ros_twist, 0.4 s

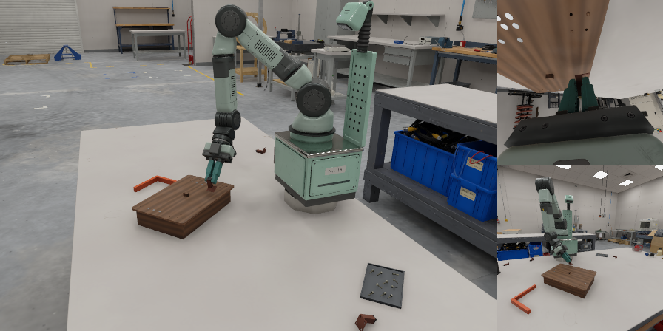R 363 -48 122, 43 48 -76, -77 64 -2, 12. Camera 673 1123 659, -33 -87 -37, -94 35 1

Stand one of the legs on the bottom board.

twist: {linear: {x: 0.039, y: -0.216, z: -0.002}, angular: {x: 0.46, y: -0.37, z: -0.24}}
gripper: {position: 0.000}
